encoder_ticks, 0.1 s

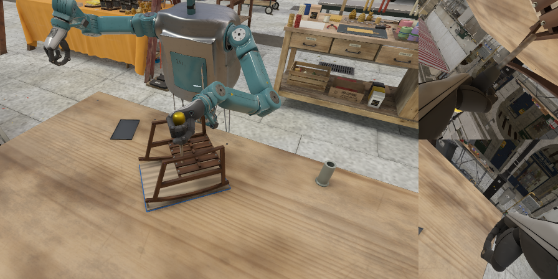R joints 92 66 -53 109 72 -89 36, 541 -350 288, 0 0 -100, 100 1 0, 0, tips 18 42 106, 19 52 107, 6 45 65. L joints 52 41 -28 104 5 -39 -44, 710 321 289, 84 54 -1, -54 84 -3, 0, tips 35 -63 103, 20 -36 69, 5 -36 68. Torso joints 219. Base. Camera 1086 590 678, -68 -34 -65, -46 89 1
3098,2804,1448,3283,2867,1037,2459,0,18,42,106,19,52,107,6,45,65,2636,2512,1730,3229,2101,1601,1549,0,35,-63,103,20,-36,69,5,-36,68,219,0,0,2048

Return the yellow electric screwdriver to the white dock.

3098,2805,1448,3283,2867,1037,2458,0,18,44,105,20,50,107,6,45,65,2581,2567,1782,3317,2095,1536,1582,0,34,-65,102,22,-46,56,6,-47,57,219,0,0,2048
